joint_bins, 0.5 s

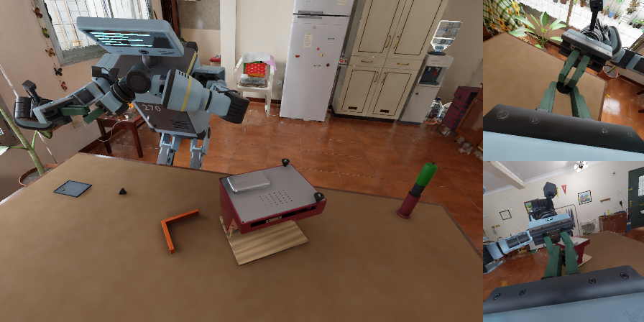R joints 94 31 -47 95 -45 45 -55, 552 -11 364, 0 99 10, 100 0 -1, 8. L joints 124 36 -70 102 -79 55 -5, 549 9 343, 26 -78 -57, -95 -31 0, 28. Torso joints 353. Base. Camera 1137 600 649, -82 -15 -55, -20 98 3

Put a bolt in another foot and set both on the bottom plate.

128 128 128 128 128 128 128 55 128 128 128 128 128 128 128 1 128 128 128 128
